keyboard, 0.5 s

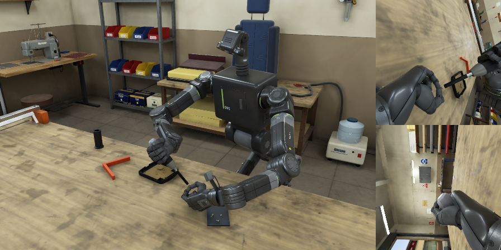R -96 483 968, 34 -53 -77, -79 28 -54, 0, tips 36 65 102, 20 37 70, 6 36 70, -9 31 67, -21 29 66. L -1 670 989, -25 12 96, 77 -57 27, 0, tips 19 -39 106, 20 -52 108, 7 -45 63, -11 -43 56, -22 -42 51. Base. Camera 734, -1 39 92, 100 2 0

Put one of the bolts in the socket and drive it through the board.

R> d2 f1
